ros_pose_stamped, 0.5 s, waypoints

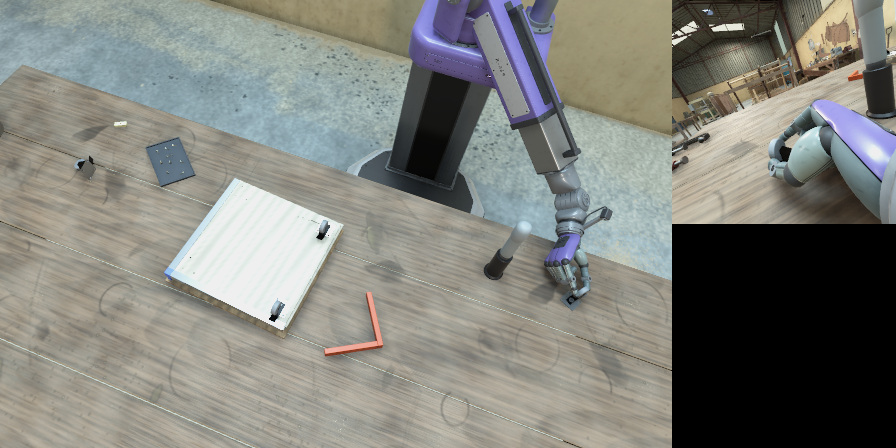R 529 462 37, 67 62 -41, 74 -63 24, 13, tips 15 22 122, 16 68 123, 7 33 70, -8 29 65, -17 31 57. Base. Camera 1231 35 1107, -51 -14 -85, -35 94 5
pose: {position: {x: 0.5292, y: 0.4625, z: 0.0373}, orientation: {x: -0.734, y: -0.407, z: -0.527, w: 0.130}}
gripper: {position: 0.0130}
thumb: {thumb_x: 0.0150, thumb_y: 0.0223, thumb_z: 0.1219}
index: {index_x: 0.0157, index_y: 0.0680, index_z: 0.1230}
middle: {middle_x: 0.0070, middle_y: 0.0326, middle_z: 0.0700}
ring: {ring_x: -0.0076, ring_y: 0.0289, ring_z: 0.0646}
little: {little_x: -0.0168, little_y: 0.0313, little_z: 0.0568}
base: {forward: 0.0000, left: 0.0000, turn_left: 0.000}

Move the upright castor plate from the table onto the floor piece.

gripper: {position: 0.0253}
thumb: {thumb_x: 0.0149, thumb_y: 0.0151, thumb_z: 0.1217}
index: {index_x: 0.0146, index_y: 0.0782, index_z: 0.1233}
middle: {middle_x: 0.0070, middle_y: 0.0336, middle_z: 0.0801}
ring: {ring_x: -0.0086, ring_y: 0.0299, ring_z: 0.0738}
little: {little_x: -0.0180, little_y: 0.0314, little_z: 0.0678}
base: {forward: -0.0001, left: 0.0007, turn_left: 0.000}
